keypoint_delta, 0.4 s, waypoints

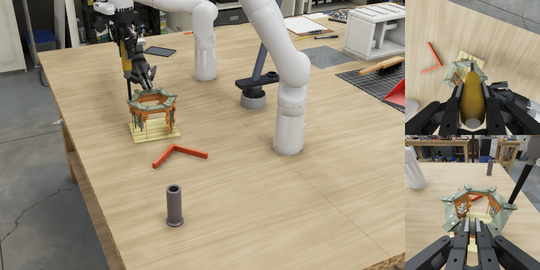R -202 679 1496, 41 41 -82, -89 0 -45, 8. L -248 516 1393, 0 100 0, -67 0 74, 30. Camera 827, 0 51 86, 100 0 0

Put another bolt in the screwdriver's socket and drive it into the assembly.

R500504499504502504496502500 L499507500520500478480500522
